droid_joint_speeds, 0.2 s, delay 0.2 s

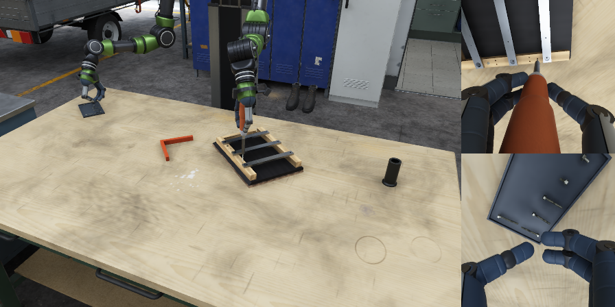R joints 31 8 88 28 -63 148, 535 -416 52, 4 14 -99, -100 4 -3, 8, tips 0 -13 129, 12 12 131, -12 12 131. L joints 12 39 64 -16 -66 -153, 738 389 188, 2 -3 -100, 79 61 0, 19, tips 0 17 144, 12 -20 146, -12 -19 146. Torso joints 658. Base. Camera 1759 776 764, -78 -33 -53, -39 92 0

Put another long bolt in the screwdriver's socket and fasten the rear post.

[0.00, 0.00, 0.00, 0.00, 0.00, 0.00, 0.94, 0.000, 0.000, 0.000, 0.000, 0.000, 0.000, 0.000, 0.000, 0.000, -0.01, 0.00, -0.04, -0.01, 0.03, 0.02, 0.97, 0.000, 0.000, 0.000, 0.000, 0.000, 0.000, 0.000, 0.000, 0.000, 0.000, 0.000, 0.000, 0.00]
